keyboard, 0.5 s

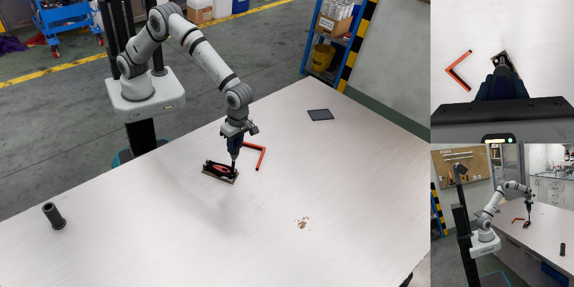R 86 789 786, 0 100 0, -77 0 -63, 34. Base. Camera 979, 1 70 71, 100 -2 0

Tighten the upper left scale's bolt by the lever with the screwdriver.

> a1 f12 x34
